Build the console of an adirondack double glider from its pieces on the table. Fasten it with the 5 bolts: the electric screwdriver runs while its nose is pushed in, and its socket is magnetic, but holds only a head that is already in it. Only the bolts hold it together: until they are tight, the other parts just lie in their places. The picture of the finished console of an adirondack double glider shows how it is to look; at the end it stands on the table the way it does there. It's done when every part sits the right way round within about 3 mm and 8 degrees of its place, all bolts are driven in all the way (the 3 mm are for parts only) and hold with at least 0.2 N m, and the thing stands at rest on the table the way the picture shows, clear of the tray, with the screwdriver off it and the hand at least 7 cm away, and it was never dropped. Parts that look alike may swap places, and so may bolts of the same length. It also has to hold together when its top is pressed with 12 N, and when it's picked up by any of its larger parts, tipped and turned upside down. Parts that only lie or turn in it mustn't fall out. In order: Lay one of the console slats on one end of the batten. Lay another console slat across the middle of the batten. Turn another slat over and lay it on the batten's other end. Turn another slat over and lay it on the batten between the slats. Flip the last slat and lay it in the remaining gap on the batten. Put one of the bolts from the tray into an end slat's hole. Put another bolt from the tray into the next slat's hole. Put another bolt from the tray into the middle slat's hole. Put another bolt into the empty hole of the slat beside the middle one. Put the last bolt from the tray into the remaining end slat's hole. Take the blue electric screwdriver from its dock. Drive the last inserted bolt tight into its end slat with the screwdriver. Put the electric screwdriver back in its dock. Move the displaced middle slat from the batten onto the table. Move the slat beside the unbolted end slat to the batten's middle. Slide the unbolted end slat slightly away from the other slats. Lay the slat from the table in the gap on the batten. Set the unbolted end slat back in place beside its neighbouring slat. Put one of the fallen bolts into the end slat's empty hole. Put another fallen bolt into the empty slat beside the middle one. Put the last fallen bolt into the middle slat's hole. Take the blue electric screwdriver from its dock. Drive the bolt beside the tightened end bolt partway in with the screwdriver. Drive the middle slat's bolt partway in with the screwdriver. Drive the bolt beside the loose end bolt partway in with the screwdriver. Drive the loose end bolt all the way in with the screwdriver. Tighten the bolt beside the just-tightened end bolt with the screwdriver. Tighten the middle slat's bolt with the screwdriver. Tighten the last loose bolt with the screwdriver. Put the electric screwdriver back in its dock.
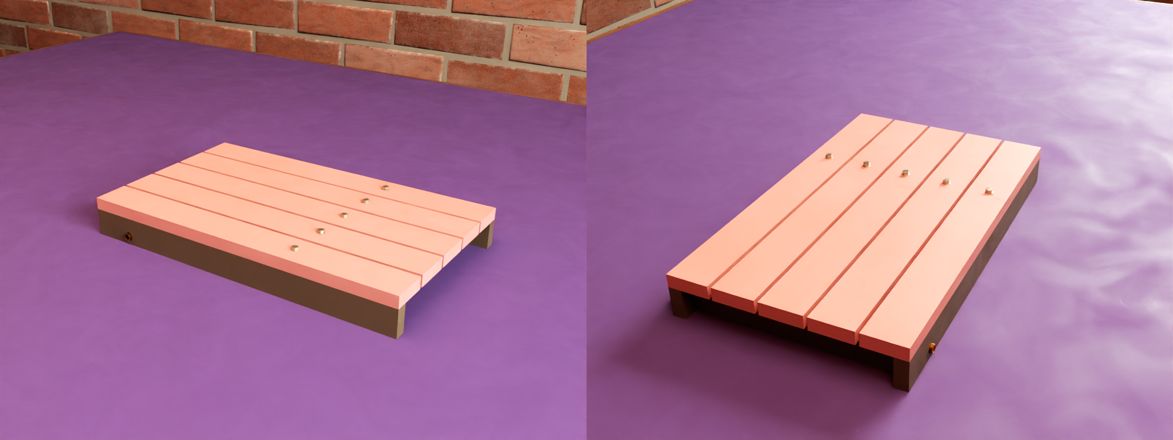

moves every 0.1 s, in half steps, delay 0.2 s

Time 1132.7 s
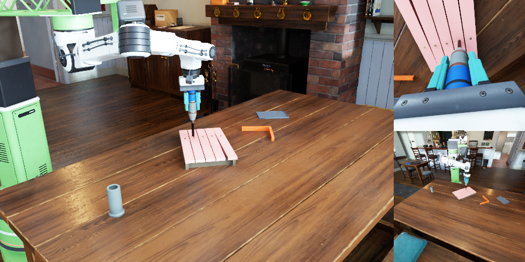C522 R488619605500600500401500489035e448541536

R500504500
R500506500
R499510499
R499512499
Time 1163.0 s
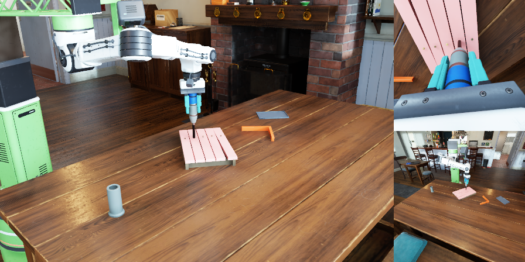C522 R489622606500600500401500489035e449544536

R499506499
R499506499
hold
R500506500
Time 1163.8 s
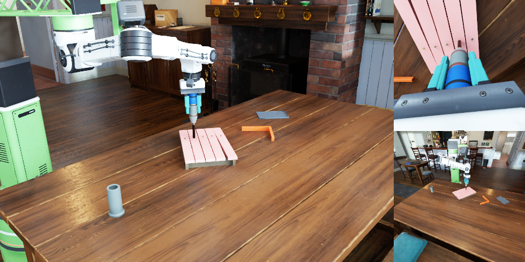C522 R489622606500600500401500489035e449544536

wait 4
R500506500
hold
hold
hold
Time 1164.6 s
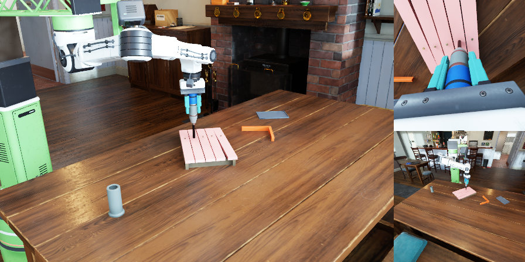C522 R489622606500600500401500489035e449544536

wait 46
R500500500
R500494500
R500486500
R503482500
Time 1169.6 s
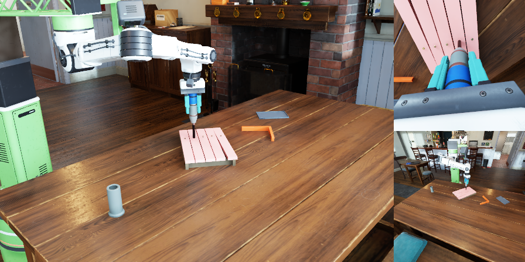C522 R489622606500600500401500489035e449544536

R510480499
R518486502
R525494504
R528496504
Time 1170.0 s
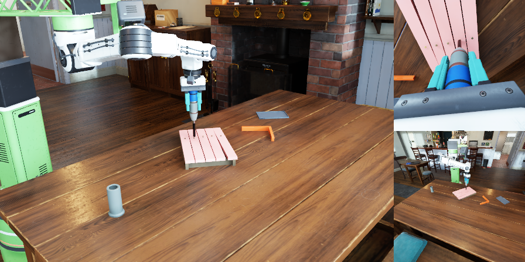C522 R490619606500600500401500489035e449542536

R528498501
R525500501
R520502501
R511500503
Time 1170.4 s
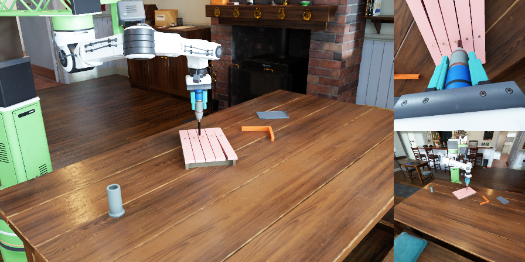C522 R495618606500600500401500489035e451543539

R504500502
hold
hold
hold
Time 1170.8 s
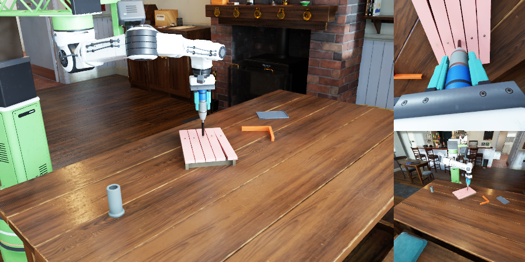C522 R498619607500600500401500489035e453544540

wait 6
R499498501
R499500501
hold
R499502501
hold
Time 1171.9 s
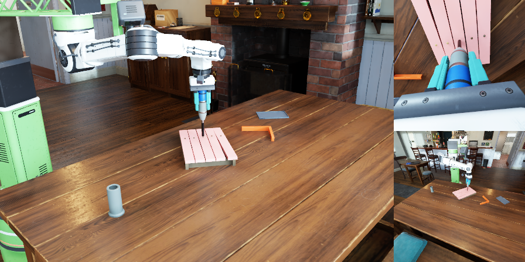C522 R498620607500600500401500489035e453544540

R500502500
R500504500
R500506500
R497506500
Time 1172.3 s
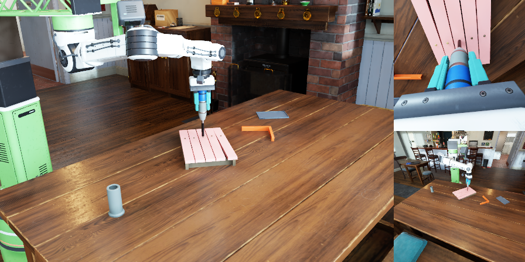C522 R498620607500600500401500489035e453544540

R497506500
hold
hold
hold
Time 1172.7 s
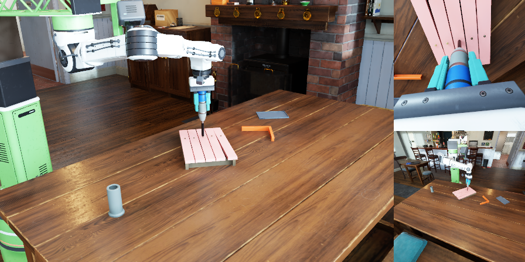C522 R498620607500600500401500489035e453544540

hold
hold
hold
hold
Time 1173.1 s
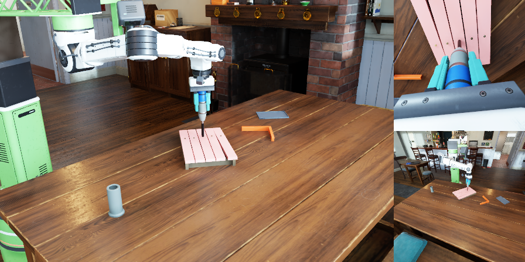C522 R498620607500600500401500489035e453544540

hold
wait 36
R500504500
hold
R499506501
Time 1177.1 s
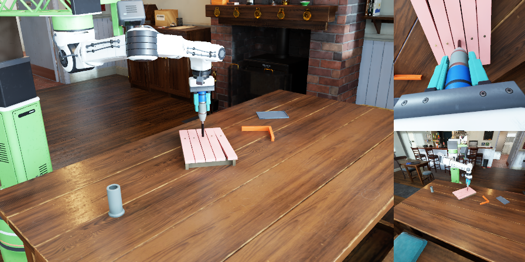C522 R498620607500600500401500489035e453544540

R497508500
hold
hold
R500504500
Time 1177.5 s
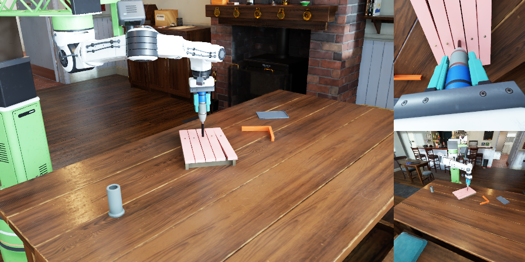C522 R498621607501600500401500489035e453544540

hold
hold
hold
hold
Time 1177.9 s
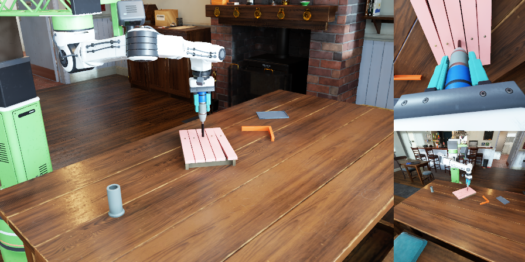C522 R498621607500600500401500489035e453545540

hold
hold
hold
hold
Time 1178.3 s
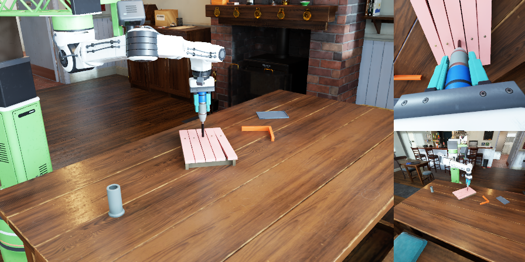C522 R498621607500600500401500489035e453545540

hold
hold
hold
hold
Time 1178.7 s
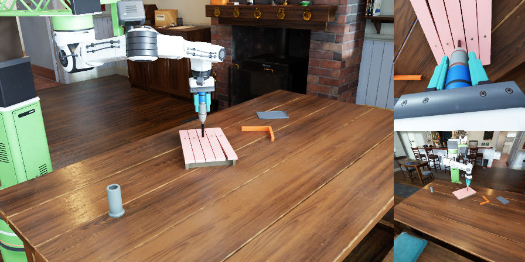C522 R498621607500600500401500489035e453545540

R497506500
R497508500
R499508501
hold
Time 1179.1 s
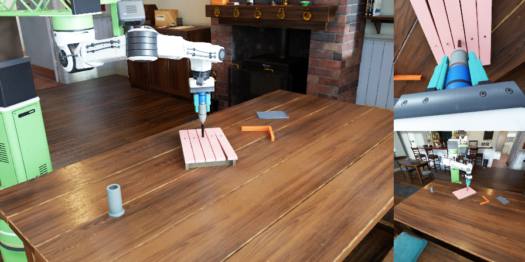C522 R498621607501600500401500489035e453545540

hold
hold
R497506500
hold
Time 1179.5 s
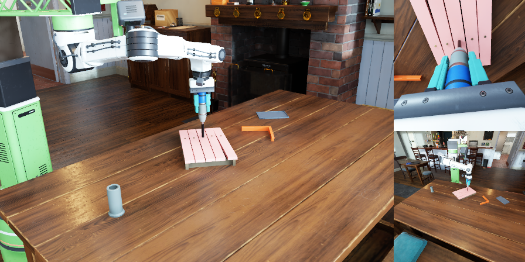C522 R498622607500600499401500489035e453545540

hold
hold
hold
hold
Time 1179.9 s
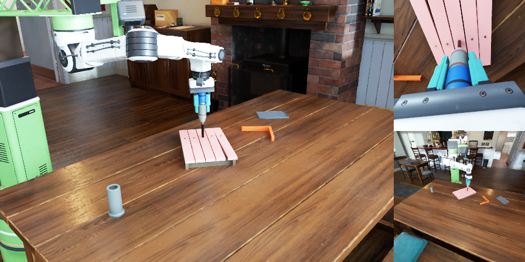C522 R498622607501600500401501489035e453545540

hold
hold
hold
hold
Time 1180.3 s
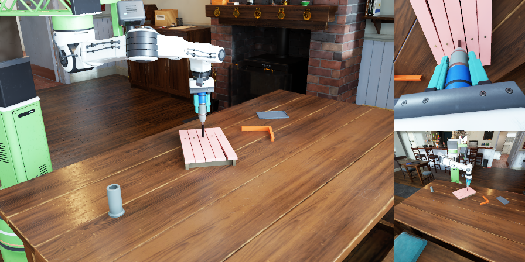C522 R498622607501600500401501489035e453545540

hold
hold
hold
R499506499
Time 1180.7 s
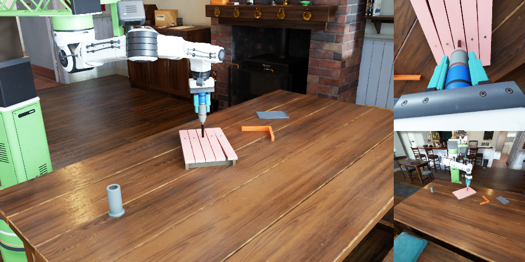C522 R498622607501600500401501488035e453545540

R499508499
hold
hold
hold
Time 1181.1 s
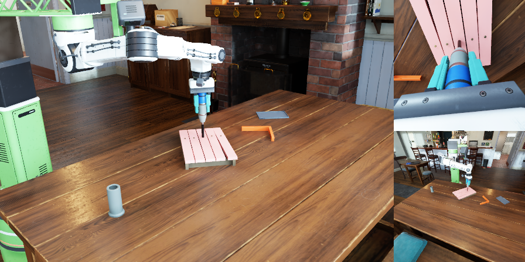C522 R498622607500600500401500488035e453545540

hold
hold
hold
hold
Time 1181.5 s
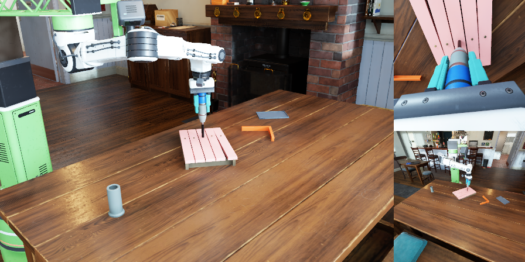C522 R498622607500600500401500488035e453545540

hold
hold
R497508500
hold
hold
R499508501
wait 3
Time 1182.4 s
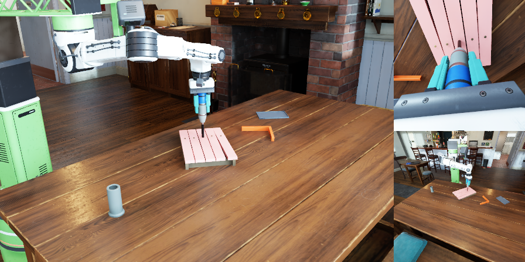C522 R498622607501600500401501489035e453545540

hold
hold
R497508500
hold
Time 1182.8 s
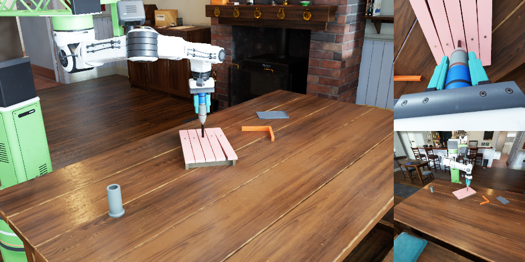C522 R498622607500600499401500489035e453545540

hold
hold
hold
hold
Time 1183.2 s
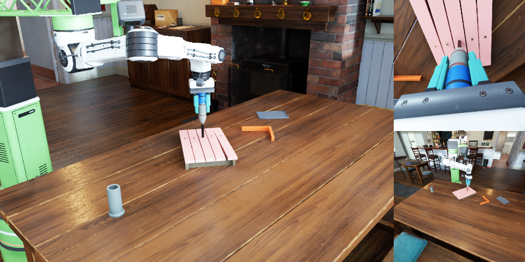C522 R498622607501600500401501489035e453545540

hold
hold
hold
hold
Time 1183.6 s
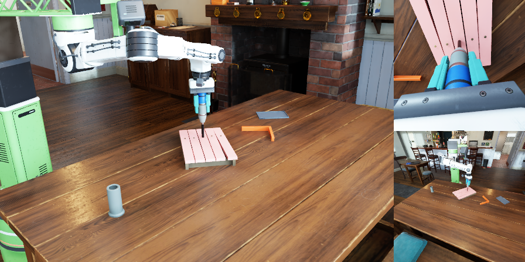C522 R498622607501600500401501489035e453545540

hold
hold
hold
hold
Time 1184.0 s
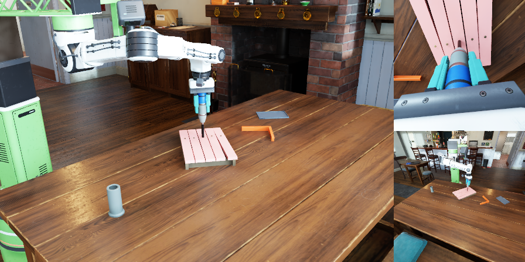C522 R498622607501600500401501489035e453545540

hold
hold
hold
hold
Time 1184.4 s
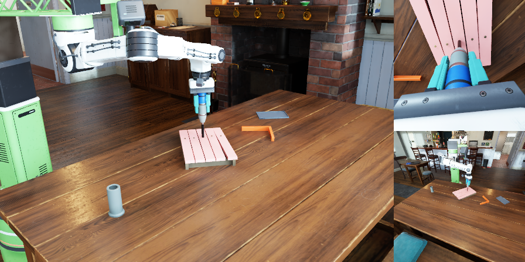C522 R498622607501600500401501489035e453545540

hold
hold
hold
hold
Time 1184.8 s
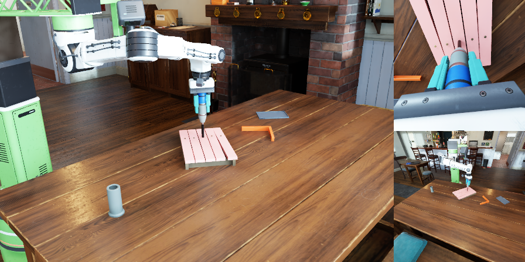C522 R498622607501600500401501489035e453545540

hold
hold
hold
hold
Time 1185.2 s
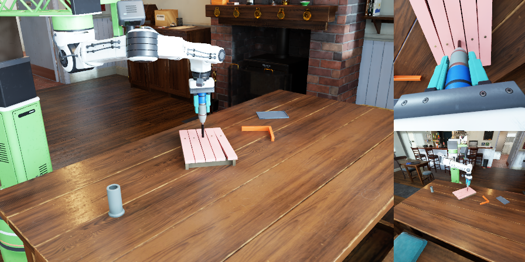C522 R498622607501600500401501489035e453545540

hold
hold
hold
hold
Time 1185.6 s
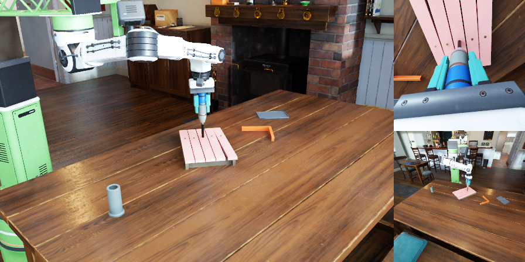C522 R498622607501600500401501489035e453545540

hold
hold
hold
hold
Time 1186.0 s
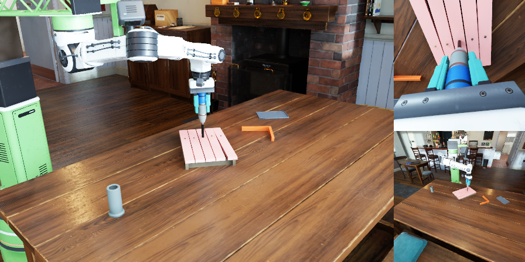C522 R498622607501600500401501489035e453545540

hold
hold
hold
hold
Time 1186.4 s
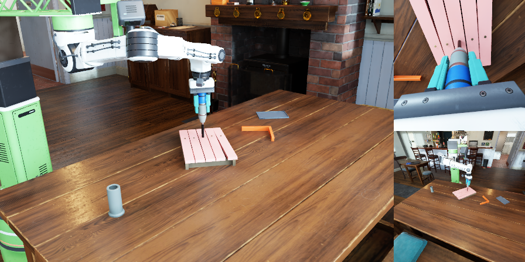C522 R498622607501600500401501489035e453545540

hold
hold
hold
hold
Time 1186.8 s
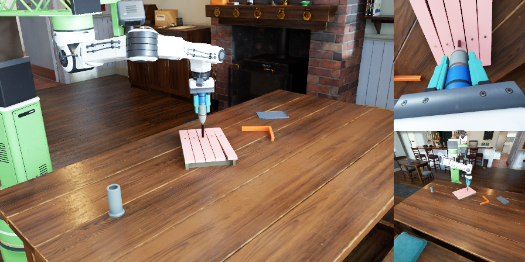C522 R498622607501600500401501489035e453545540

R497502500
R497498500
R497490500
R499484501
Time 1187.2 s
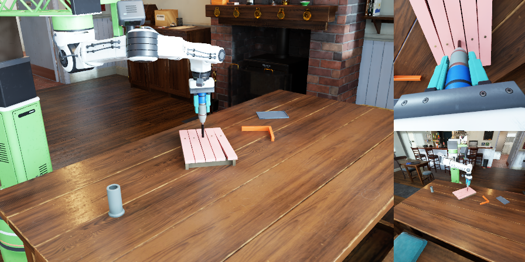C522 R498622607501600500401501489035e453545540

R506482503
R515482502
R523490501
R528496501
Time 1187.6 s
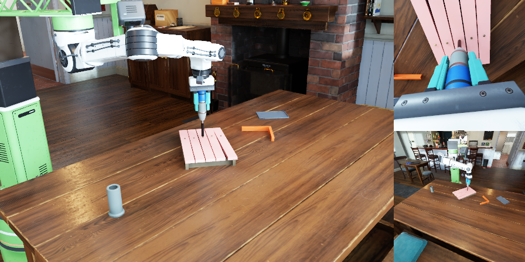C522 R498619607500600500401500489035e453544540

R530498503
R528498501
R521498503
R514500504
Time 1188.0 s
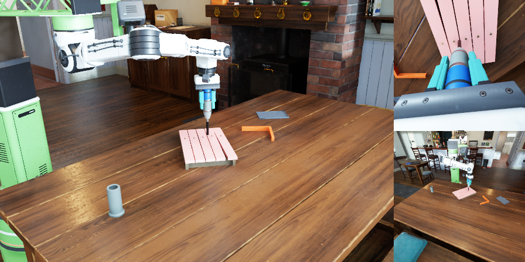C522 R504619608500600500401500489035e455544543

R507502502
R501502499
hold
hold
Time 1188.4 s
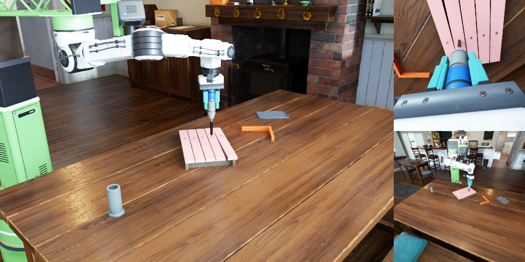C522 R507619608500600500401500489035e457545545

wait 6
R500498500
hold
R501500501
R501502501
R500502500
R500502500
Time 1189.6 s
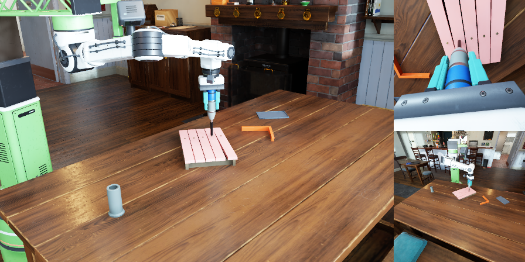C522 R507620608500600500401500489035e457545545

hold
R500502500
hold
R500504500
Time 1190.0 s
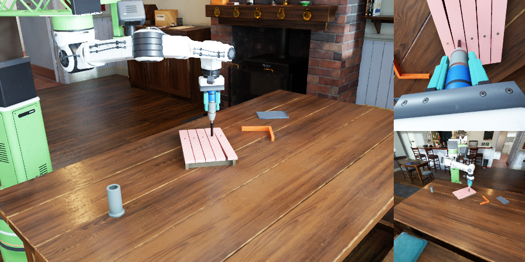C522 R507620608500600500401500489035e457546545

hold
hold
hold
hold
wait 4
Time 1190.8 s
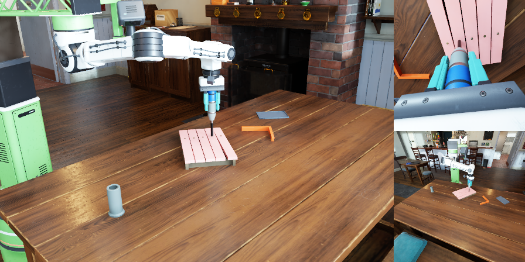C522 R507620608500600500401500489035e457546545

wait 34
R500506500
R499508501
R497510500
hold
R499508499
R500508500
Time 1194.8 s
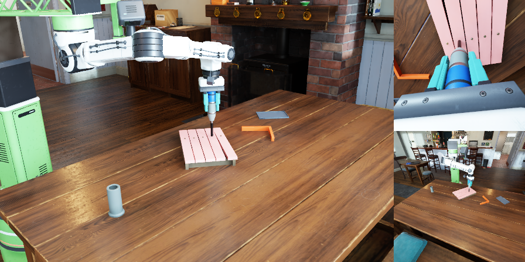C522 R507621608500600500401500489035e457546545

hold
hold
hold
hold
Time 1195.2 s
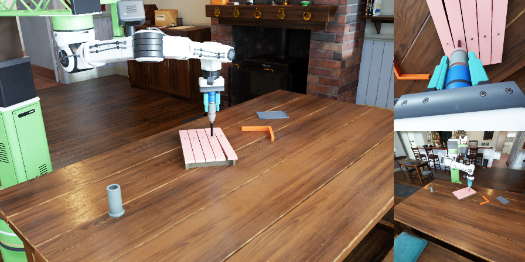C522 R507621608500600500401500489035e457546545

hold
R497508500
hold
hold
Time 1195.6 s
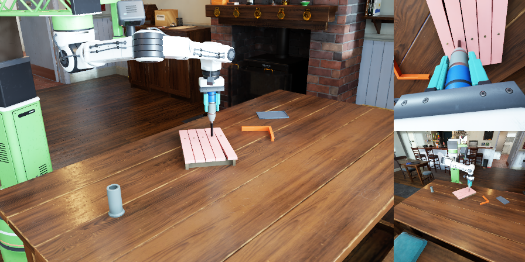C522 R507621608500600500401500489035e457546545

hold
hold
hold
hold
